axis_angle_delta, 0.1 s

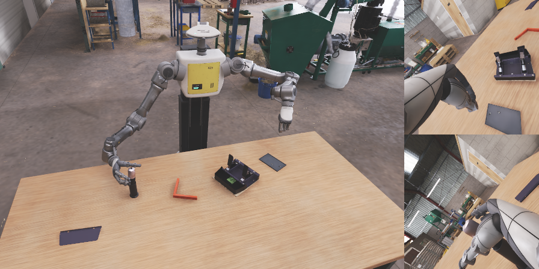R 661 -517 929, 50 87 2, 87 -50 2, 104, tips 9 -10 133, 25 112 135, 7 113 135, -11 113 131. L 608 336 1019, 0 0 -100, -91 42 0, 0, tips 19 -46 122, 20 -56 123, 7 -48 70, -11 -45 63. Base. Camera 1700 -475 1892, -78 24 -58, 27 96 4

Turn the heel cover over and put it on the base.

right position: -1.8 -2.9 0.0; rotation: 0.21 -0.40 0.89 0.1; thumb: 0.1 0.0 0.0; index: 0.0 0.0 0.0; middle: 0.0 0.0 0.0; ring: 0.0 0.0 0.0
left position: 0.0 0.0 0.0; gripper: 0.1; thumb: 0.0 -0.3 -0.1; index: 0.0 0.2 -0.2; middle: 0.0 0.0 0.0; ring: 0.0 0.0 0.0
base: 0.0 0.0 0.0
